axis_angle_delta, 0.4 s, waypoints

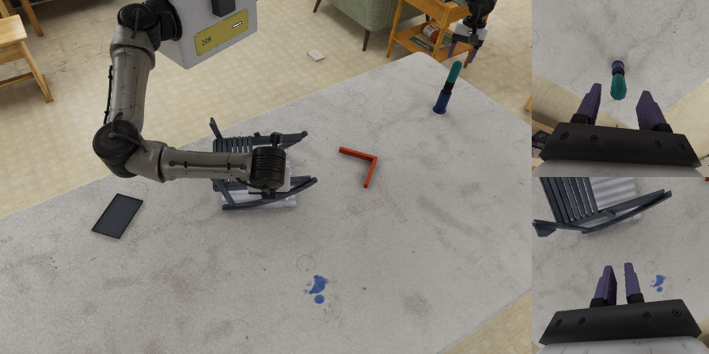R 537 -258 259, -28 28 -92, 71 70 0, 16. L 591 598 247, 4 -17 -99, -97 -26 0, 56. Base. Camera 987 -697 1064, -46 44 -77, 71 71 -2

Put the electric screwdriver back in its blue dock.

right position: 0.0 0.0 0.0; rotation: -0.46 -0.78 0.42 0.1
left position: 0.1 -0.1 2.0; rotation: -0.86 -0.01 0.52 0.1
base: 0.0 0.0 0.0
